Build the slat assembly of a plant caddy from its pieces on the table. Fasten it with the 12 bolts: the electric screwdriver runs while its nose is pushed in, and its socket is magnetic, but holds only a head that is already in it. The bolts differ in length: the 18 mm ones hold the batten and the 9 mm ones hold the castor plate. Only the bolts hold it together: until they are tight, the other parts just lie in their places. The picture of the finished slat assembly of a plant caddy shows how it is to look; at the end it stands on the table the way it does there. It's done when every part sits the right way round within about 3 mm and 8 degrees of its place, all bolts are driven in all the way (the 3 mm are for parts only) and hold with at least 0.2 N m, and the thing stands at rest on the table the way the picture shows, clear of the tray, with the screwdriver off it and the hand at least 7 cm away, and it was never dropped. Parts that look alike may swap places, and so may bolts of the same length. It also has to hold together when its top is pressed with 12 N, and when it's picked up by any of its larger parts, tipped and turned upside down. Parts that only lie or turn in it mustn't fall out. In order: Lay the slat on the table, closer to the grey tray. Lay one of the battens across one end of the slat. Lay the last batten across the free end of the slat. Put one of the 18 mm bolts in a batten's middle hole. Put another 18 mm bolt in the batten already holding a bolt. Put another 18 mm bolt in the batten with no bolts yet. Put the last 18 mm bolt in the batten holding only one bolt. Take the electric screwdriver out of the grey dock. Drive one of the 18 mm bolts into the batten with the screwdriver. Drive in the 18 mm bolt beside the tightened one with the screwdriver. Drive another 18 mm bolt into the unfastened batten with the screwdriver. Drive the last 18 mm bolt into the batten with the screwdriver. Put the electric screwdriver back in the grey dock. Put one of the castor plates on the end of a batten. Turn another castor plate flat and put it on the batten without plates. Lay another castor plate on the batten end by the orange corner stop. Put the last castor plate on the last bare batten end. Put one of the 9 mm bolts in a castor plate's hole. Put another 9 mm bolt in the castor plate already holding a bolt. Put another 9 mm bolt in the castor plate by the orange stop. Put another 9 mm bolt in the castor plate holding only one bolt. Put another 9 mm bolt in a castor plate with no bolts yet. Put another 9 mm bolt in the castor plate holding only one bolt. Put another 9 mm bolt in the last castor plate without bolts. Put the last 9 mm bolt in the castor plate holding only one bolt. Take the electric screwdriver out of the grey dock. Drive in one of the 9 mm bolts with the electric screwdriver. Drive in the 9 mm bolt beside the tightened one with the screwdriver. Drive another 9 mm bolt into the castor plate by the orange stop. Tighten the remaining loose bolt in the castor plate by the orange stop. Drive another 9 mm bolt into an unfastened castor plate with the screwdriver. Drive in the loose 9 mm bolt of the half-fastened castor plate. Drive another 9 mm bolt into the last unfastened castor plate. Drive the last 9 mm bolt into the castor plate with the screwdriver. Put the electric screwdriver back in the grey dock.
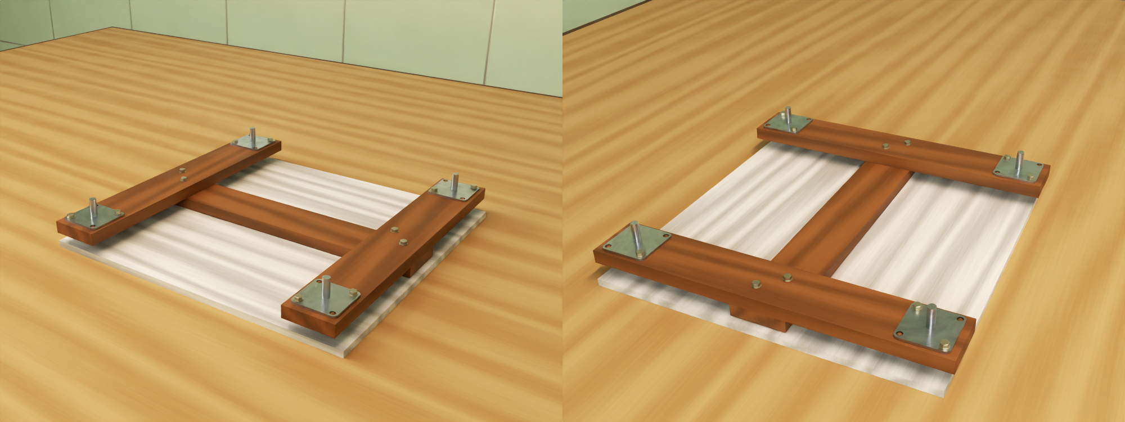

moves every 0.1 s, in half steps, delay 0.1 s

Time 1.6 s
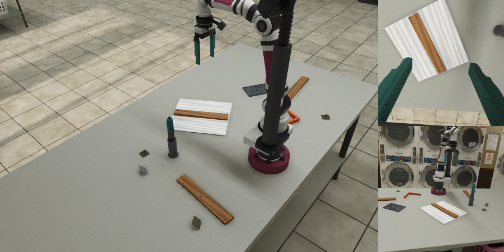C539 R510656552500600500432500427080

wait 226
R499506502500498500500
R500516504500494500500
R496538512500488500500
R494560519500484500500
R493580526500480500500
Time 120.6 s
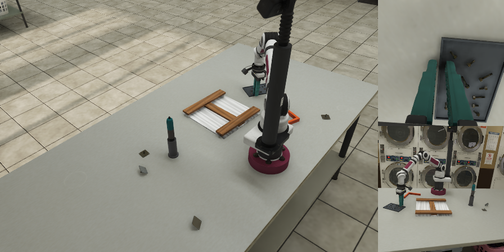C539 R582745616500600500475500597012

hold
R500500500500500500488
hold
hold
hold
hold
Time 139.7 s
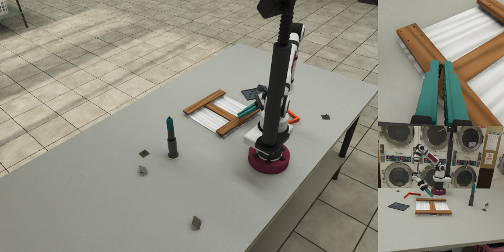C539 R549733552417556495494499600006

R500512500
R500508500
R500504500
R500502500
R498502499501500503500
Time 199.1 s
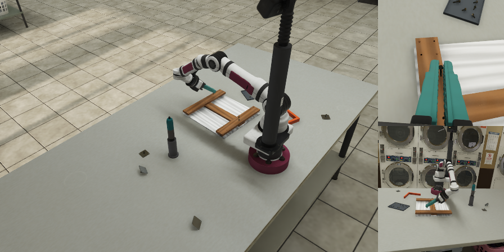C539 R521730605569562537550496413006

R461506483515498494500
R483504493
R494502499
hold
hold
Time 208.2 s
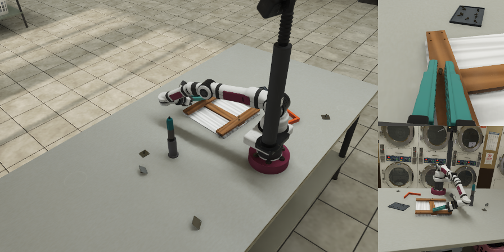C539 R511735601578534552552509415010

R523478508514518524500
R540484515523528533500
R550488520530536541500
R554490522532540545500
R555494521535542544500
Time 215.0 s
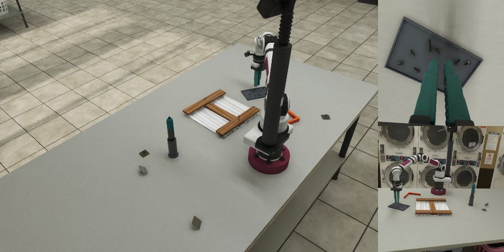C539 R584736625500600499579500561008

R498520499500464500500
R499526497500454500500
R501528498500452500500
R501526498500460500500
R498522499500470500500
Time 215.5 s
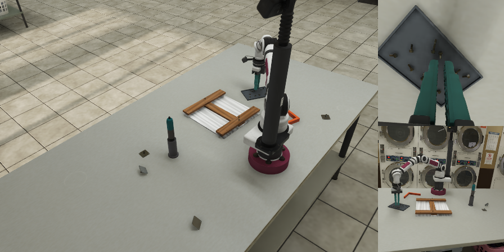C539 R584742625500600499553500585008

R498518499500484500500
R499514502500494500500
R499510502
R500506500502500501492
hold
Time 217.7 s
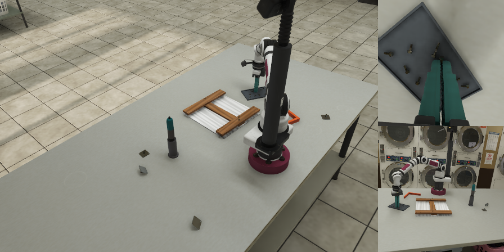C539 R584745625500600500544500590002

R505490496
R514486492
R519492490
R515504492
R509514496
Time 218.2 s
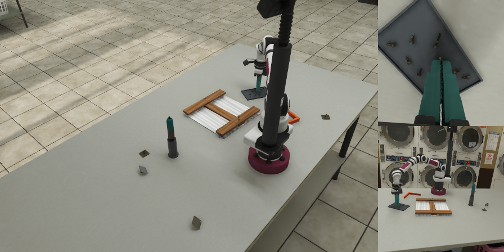C539 R586744624500600500544500590002

R504512497
R501506498
hold
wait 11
R500502500500500500515
R500502500500500500509
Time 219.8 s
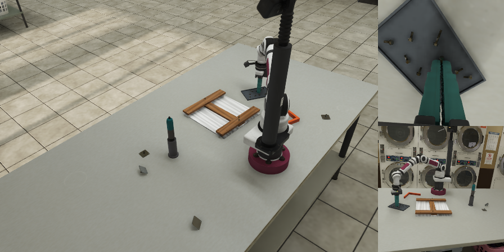C539 R587745623500600500544500590002

hold
hold
hold
R500498500
R500492500500496500500
R497484501500486500500
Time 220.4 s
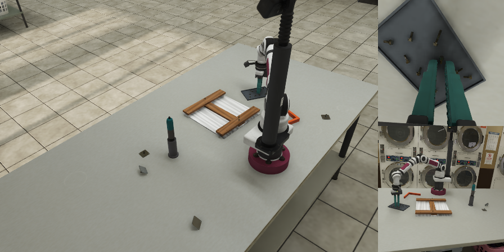C539 R587745623500600500544500590011

R496480500502472501500
R496484500504454502500
R495490502503440504500
R495492502504434502500
R493494501504432502500
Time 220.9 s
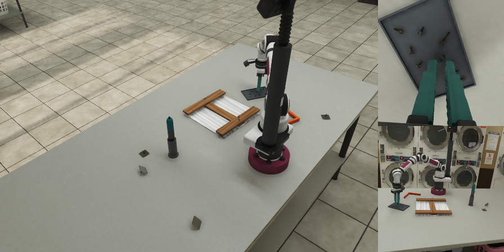C539 R586742623499600502515498599011

R493492501504430502500
R493492501506428501505
R493492501506428501500
R492492502507430499500
R494492503507430499497
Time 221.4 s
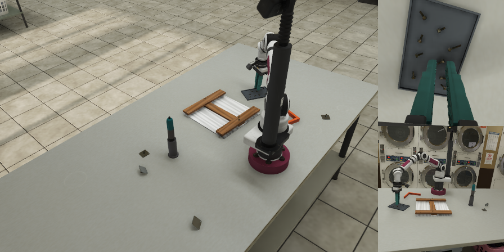C539 R584740624496600505454494588016

R492494502507430499500
R493494501507430499500
R493494501508430498500
R495494502510430499500
R495494502510430499500
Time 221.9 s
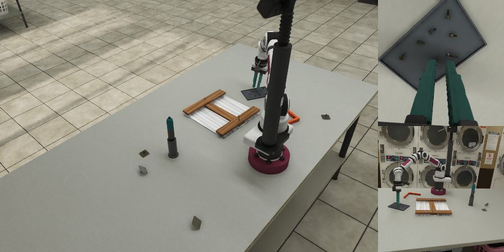C539 R582738624493599508411490544013

R492494502510430499500
R492494502511428497500
R493494501512430495500
R494494499512430495500
R493494501512430495500
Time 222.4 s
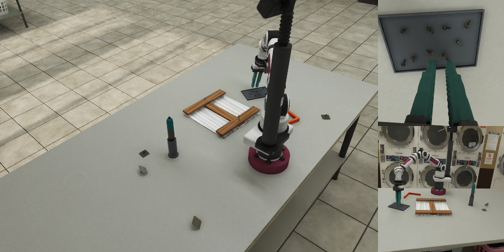C539 R580736625489599512402491482013

R493494501512432495500
R495496502511440497500
R495496502509452496500
R497498501506470497500
R498500499503484499500
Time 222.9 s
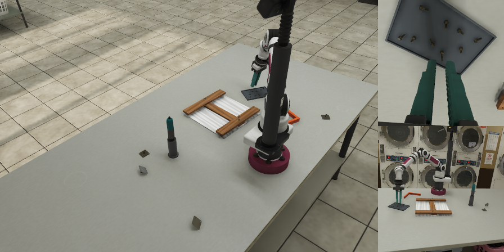C539 R579735625485598514426499432013

hold
hold
hold
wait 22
R499504502
R499510502
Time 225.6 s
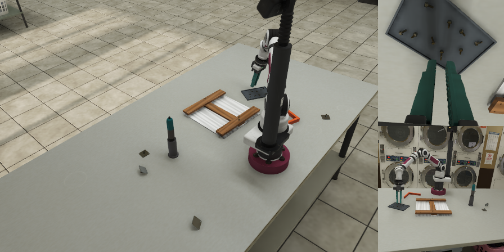C539 R578735625485598514431500428013

R499520502
R499528502
R499532502501498498500
R497532501
R498524499
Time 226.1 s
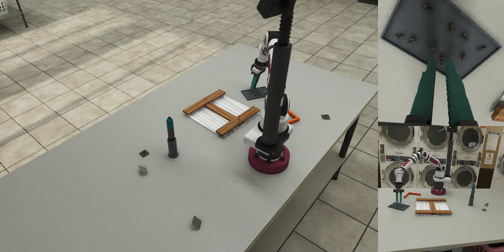C539 R578741625485598514432500427013

R498518499
R500512500
hold
R502502501
R502502501500500500487
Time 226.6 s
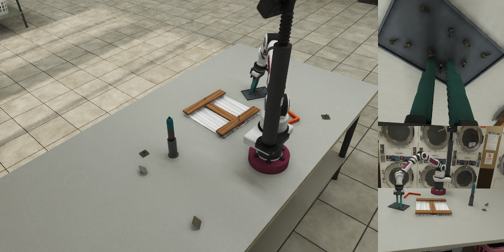C539 R578745625485598514432500427013

hold
hold
R500502500
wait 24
R498500499
R499496497
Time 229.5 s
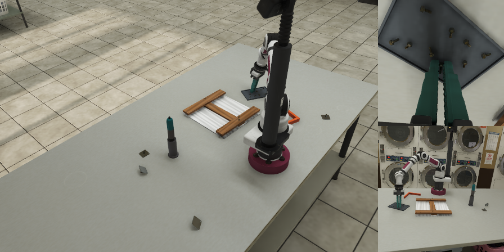C539 R578745625485598515432500427006

R493488496499494497500
R482478495502484492500
R465474490502472483500
R446476482503458474500
R435478478502446467500
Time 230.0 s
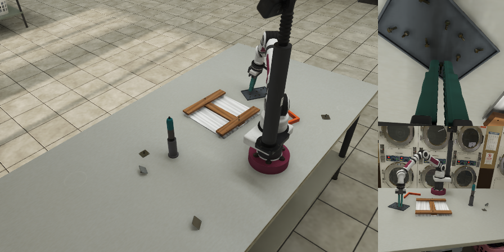C539 R574741624489598515440505420006

R432480474501440464500
R433482473499440463500
R433484473498440462500
R432484474497440460500
R431486472498442458500
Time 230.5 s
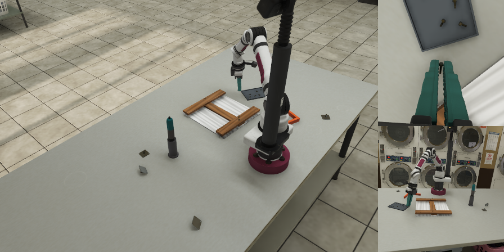C539 R557736617513598516491517402006

R428486470497446455500
R422488467497450451500
R417492464501454448500
R412496461504460450500
R411498459510468453500
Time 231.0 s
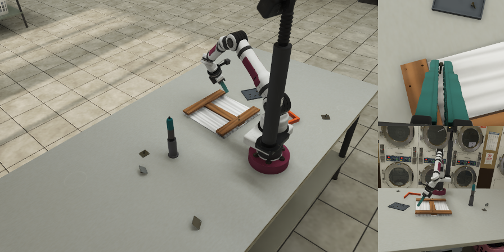C539 R538733609543586528543507410006

R412500457514476458500
R416500457519482465500
R426502460521488473500
R442502469519492481500
R465504481510496490500
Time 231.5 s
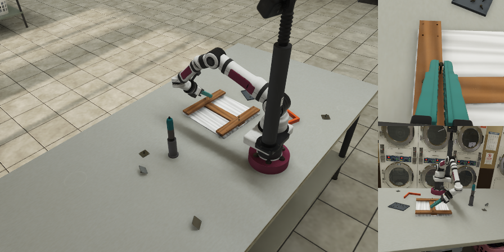C539 R516733598562562548561500421006

R484502491505498496500
R495500497
hold
hold
hold
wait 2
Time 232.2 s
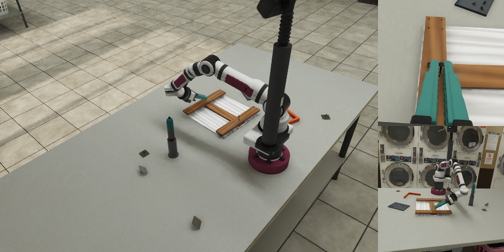C539 R511733596564556553563501422006

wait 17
R500502500
R500506500
R499508502
R499512502
R499512502
R499508502
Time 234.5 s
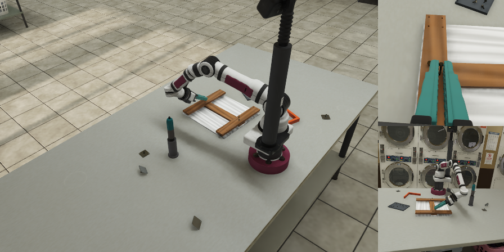C539 R511735596564556553563501422006

R500504500
R500504500
R500502500501500498500
R501500503504500497500
R499500502507500492500
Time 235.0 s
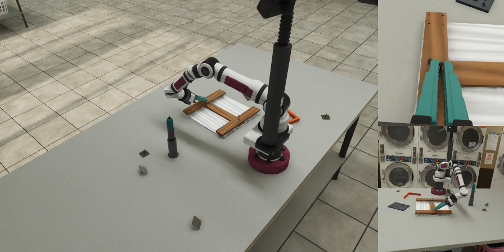C539 R511736596565555553563501422006

R498500499512500486500
R496502498515498481500
R496502498515498481500
R498502499514500483500
R498502499511500488500
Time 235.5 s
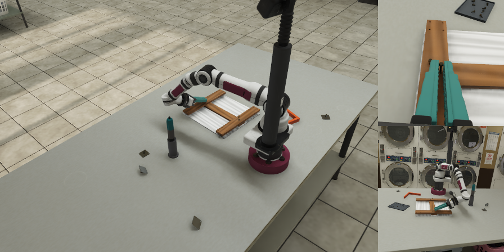C539 R511736596570542558563500423006

R498502499508500493500
R500502500
R500504500
R500506500
hold
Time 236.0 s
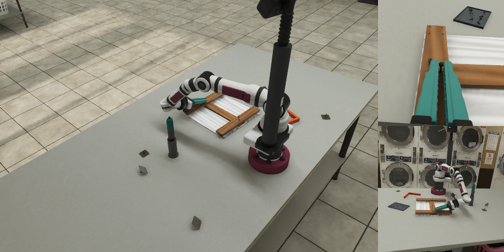C539 R511737596573534560563501423006

hold
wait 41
R500500500498500499515
R500500500498500499504
R500500500500500500500
R498496499
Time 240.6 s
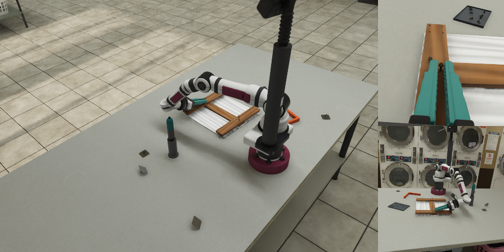C539 R511737596573534560563500423015

R494486494
R489474487499498502500
R481462476494494506500
R468452462492488511500
R461446447489486517500
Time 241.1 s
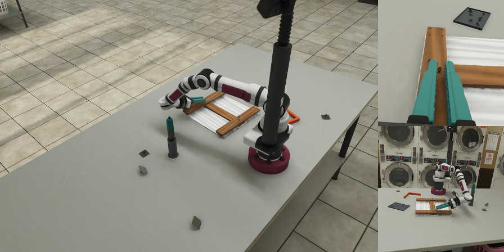C539 R508733593571536561565501424010

R457444436488486523500
R456444430489490528500
R454444425488492535500
R453446420488496539536
R455448416489502542500
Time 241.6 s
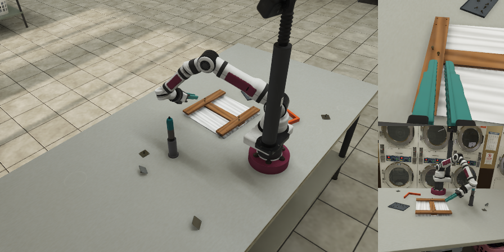C539 R497718577553556564573510432010

R455450414487508545500
R458452414483514548500
R460452410480518549500
R460452406479524548500
R459454403477530547500
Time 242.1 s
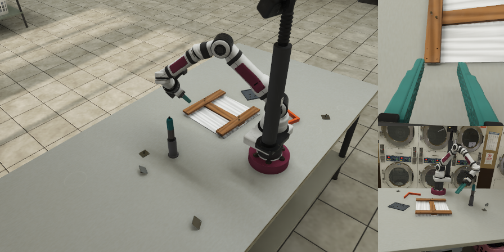C539 R486705555529579554560529425046

R462458402473534545500
R465458401471538541500
R469458399468542535500
R470460395466542529500
R471462393464542524500
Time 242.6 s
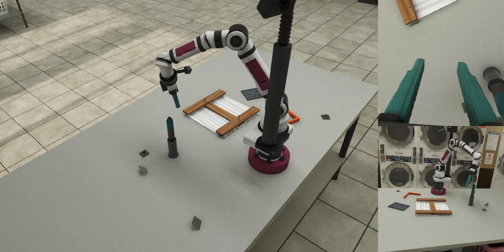C539 R477694530509595530523527406046

R476472398466540516500
R480488412469534511500
R485502431477524505500
R492508457485516503500
R495508479
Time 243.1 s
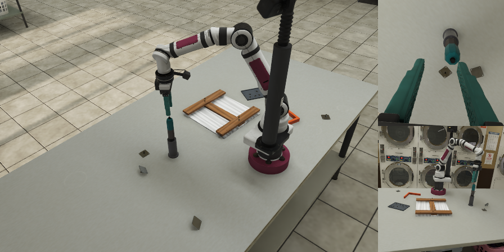C539 R471689507500600504490504401046

hold
R498500499497500501500
hold
R500500500
hold
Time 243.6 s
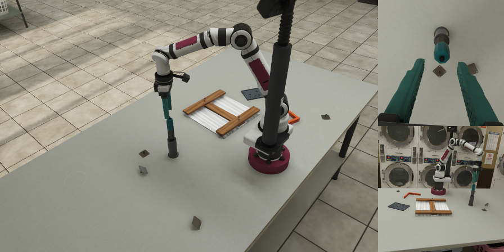C539 R470689504500600500487500401046

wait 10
R500502500500498500500
R500508500500492500500
R503524499500484500500
R503544499500476500500
R501560498500476500500
